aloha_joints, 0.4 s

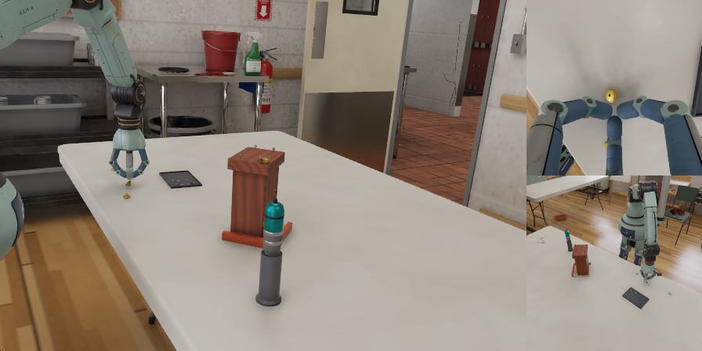R joints -40 60 82 -4 35 89, 432 373 28, -1 0 -100, 70 -72 -1, 7, tips 0 -11 132, 10 6 133, -10 6 133. Torso joints 321. Base. Camera 31 -1029 494, 50 82 -29, 86 -51 6
[-0.695, 1.052, 1.436, -0.070, 0.608, 1.546, 0.05, 0.000, -0.011, 0.132, 0.010, 0.006, 0.133, -0.010, 0.006, 0.133, 0.321, 0.000, 0.000, 0.000]

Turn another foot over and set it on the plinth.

[-0.706, 1.088, 1.402, -0.089, 0.598, 1.574, 0.05, 0.000, -0.011, 0.132, 0.010, 0.006, 0.133, -0.010, 0.006, 0.133, 0.321, 0.000, 0.000, 0.000]
